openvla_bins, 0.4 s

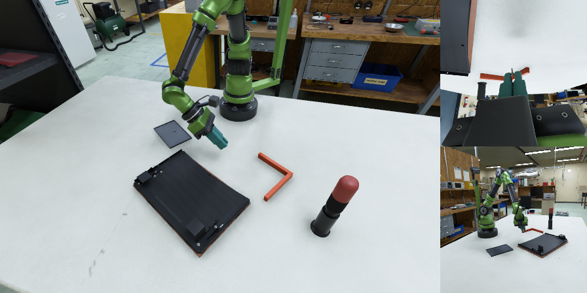R 7 -10 684, 64 66 39, 16 -61 78, 6. Camera 542, -2 -73 -69

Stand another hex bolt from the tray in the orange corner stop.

188 151 101 132 138 59 10
